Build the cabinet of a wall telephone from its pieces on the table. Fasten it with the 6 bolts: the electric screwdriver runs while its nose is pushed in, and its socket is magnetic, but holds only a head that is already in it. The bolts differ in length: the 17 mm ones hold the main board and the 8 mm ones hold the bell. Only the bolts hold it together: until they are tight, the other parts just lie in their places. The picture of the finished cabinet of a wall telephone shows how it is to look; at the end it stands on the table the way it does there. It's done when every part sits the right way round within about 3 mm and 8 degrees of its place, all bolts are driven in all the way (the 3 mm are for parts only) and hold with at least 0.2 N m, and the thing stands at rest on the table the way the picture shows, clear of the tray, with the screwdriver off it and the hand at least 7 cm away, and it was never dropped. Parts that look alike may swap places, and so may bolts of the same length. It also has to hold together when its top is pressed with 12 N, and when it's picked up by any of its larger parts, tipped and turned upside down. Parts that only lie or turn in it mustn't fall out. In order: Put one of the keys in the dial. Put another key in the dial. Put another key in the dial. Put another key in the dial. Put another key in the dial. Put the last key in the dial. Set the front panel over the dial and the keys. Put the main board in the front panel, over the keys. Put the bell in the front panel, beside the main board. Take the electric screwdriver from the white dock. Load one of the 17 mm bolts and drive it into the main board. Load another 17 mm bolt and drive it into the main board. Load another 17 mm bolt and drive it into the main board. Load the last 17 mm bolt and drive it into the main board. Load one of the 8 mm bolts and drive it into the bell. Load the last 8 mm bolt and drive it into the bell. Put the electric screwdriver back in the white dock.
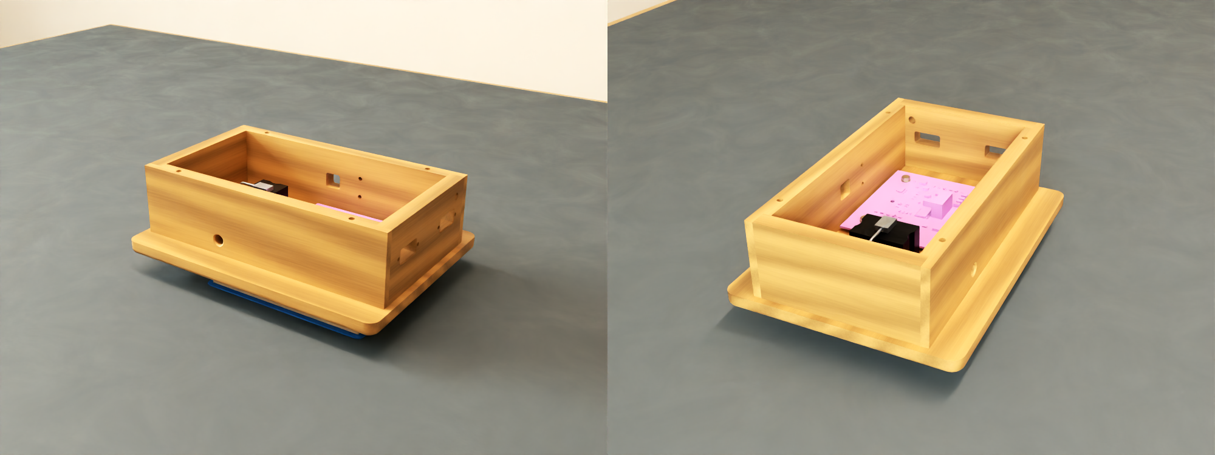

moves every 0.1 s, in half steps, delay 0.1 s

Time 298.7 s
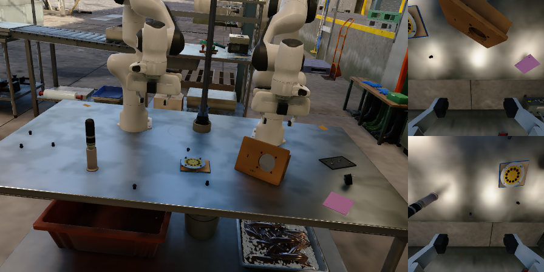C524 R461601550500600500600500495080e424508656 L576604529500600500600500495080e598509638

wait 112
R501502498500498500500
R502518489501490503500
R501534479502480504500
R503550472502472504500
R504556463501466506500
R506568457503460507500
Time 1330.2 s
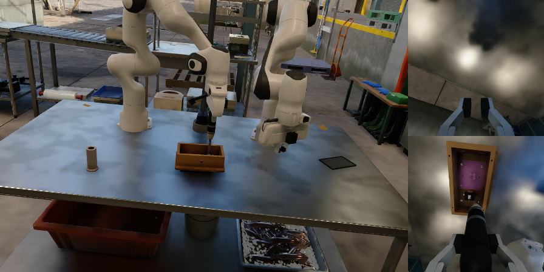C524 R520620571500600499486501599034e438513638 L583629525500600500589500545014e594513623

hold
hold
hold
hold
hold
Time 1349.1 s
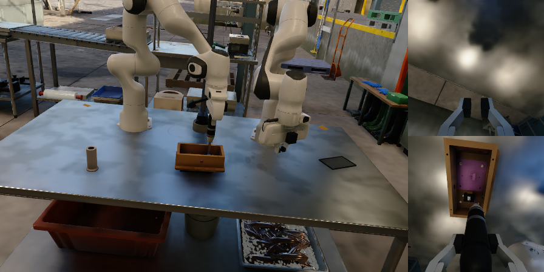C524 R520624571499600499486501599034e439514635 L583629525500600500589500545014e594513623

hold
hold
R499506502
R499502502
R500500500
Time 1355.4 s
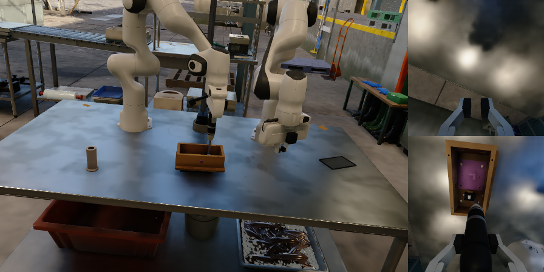C524 R520621571500600498486502599034e438513637 L583629525500600500589500545014e594513623

hold
hold
hold
hold
hold
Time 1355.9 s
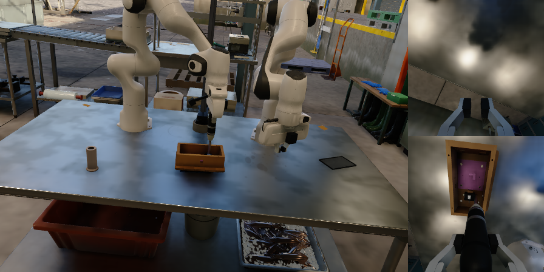C524 R520621571500600498486502599034e438513637 L583629525500600500589500545014e594513623

hold
hold
hold
hold
hold
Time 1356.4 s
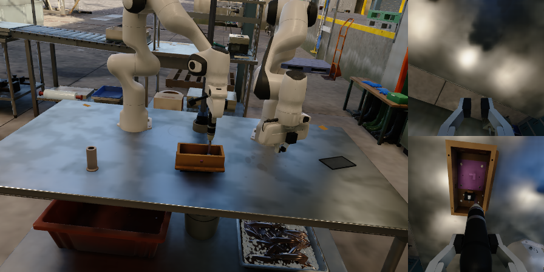C524 R520621571500600498486502599034e438513637 L583629525500600500589500545014e594513623

hold
hold
hold
hold
hold
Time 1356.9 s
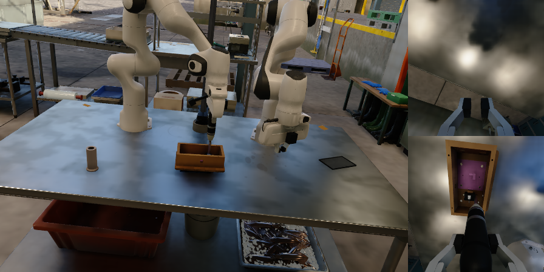C524 R520621571500600498486502599034e438513637 L583629525500600500589500545014e594513623

hold
hold
hold
hold
hold
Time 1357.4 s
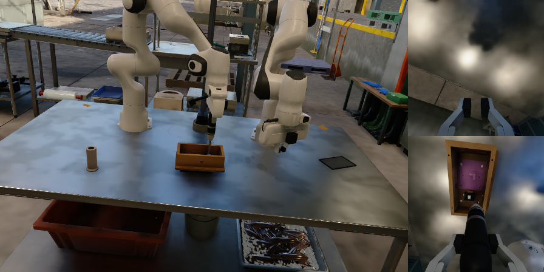C524 R520621571500600498486502599034e438513637 L583629525500600500589500545014e594513623

hold
hold
hold
hold
hold
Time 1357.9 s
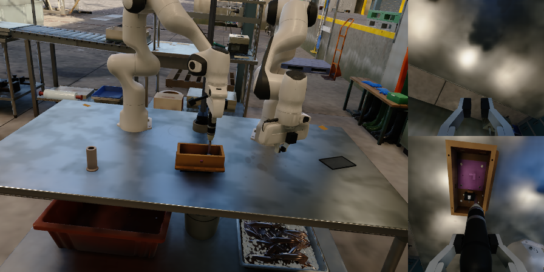C524 R520621571500600498486502599034e438513637 L583629525500600500589500545014e594513623

hold
hold
hold
hold
hold
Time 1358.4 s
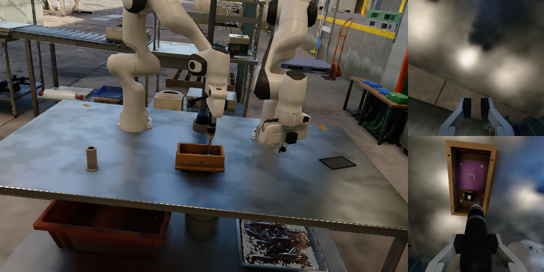C524 R520621571500600498486502599034e438513637 L583629525500600500589500545014e594513623

hold
hold
hold
hold
hold
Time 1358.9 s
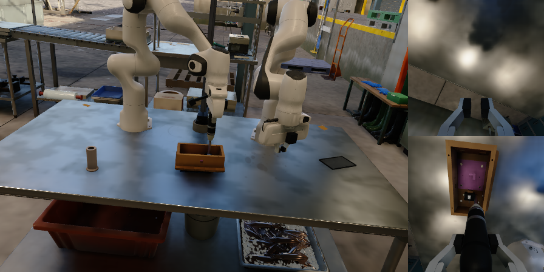C524 R520621571500600498486502599034e438513637 L583629525500600500589500545014e594513623

hold
hold
hold
hold
hold
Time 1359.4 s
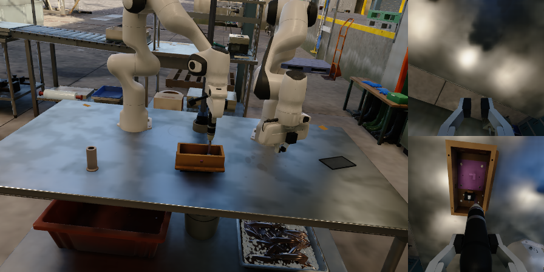C524 R520621571500600498486502599034e438513637 L583629525500600500589500545014e594513623

hold
hold
hold
hold
hold
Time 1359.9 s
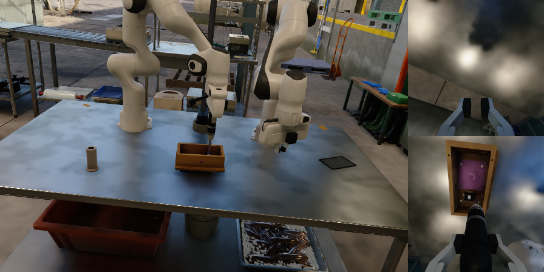C524 R520621571500600498486502599034e438513637 L583629525500600500589500545014e594513623

hold
hold
hold
hold
hold
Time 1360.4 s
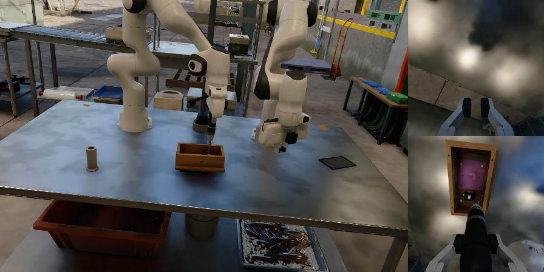C524 R520621571500600498486502599034e438513637 L583629525500600500589500545014e594513623

hold
hold
hold
hold
hold
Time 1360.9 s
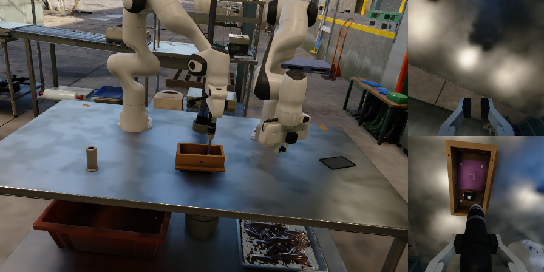C524 R520621571500600498486502599034e438513637 L583629525500600500589500545014e594513623

hold
hold
hold
R500496500
R500486500
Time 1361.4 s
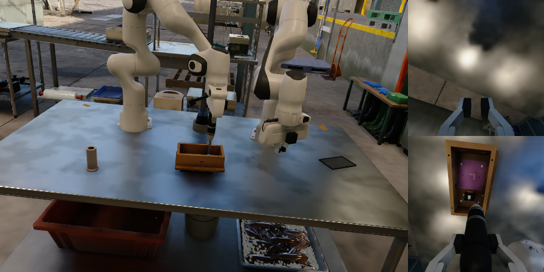C524 R520621571500600498486502599034e438513637 L583629525500600500589500545014e594513623

R499474502
R499462502
R496454500
R488450497500502500500
R475450494500504500500
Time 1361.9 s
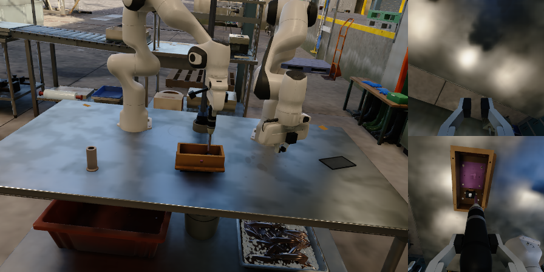C524 R519613572500600498486502599034e437511642 L583629525500600500589500545014e594513623

R459456491500506500500
R445464487500508500500
R427476481500510500500
R414486475502512501500
R407492468503514499500
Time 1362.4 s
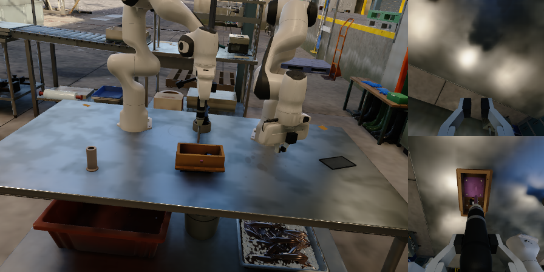C524 R504603568500600498494502600034e433509653 L583629525500600500589500545014e594513623

R408492462500514500500
R408494455500514500500
R411494450500512500500
R408496451502512501500
R409496453499512502500
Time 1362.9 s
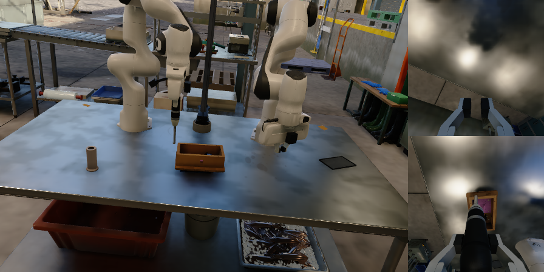C524 R479602556501600499506501600034e429509657 L583629525500600500589500545014e594513623

R409498458499514502500
R408496462500514500500
R407494464500512500500
R404496465500512500500
R403498471500512500500
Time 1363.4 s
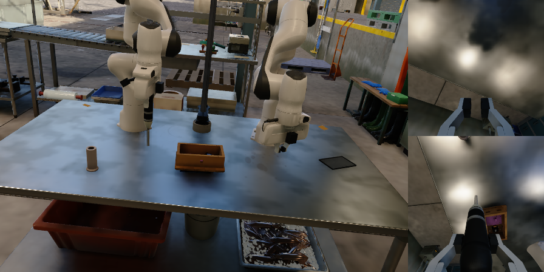C524 R454602546501600499517501598034e426508655 L583629525500600500589500545014e594513623

R401496481500512500500
R399494485500512500500
R398494486502514501500
R398496491502514501500
R400494495499512502500
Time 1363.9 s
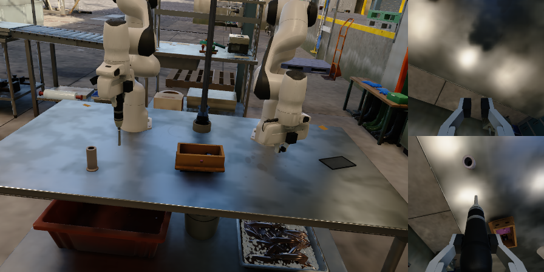C524 R427601541501600500529500596034e423508654 L583629525500600500589500545014e594513623

R407496499499512502500
R418498503500510500500
R435504507500508500500
R451508507499506502500
R469512504501506503500
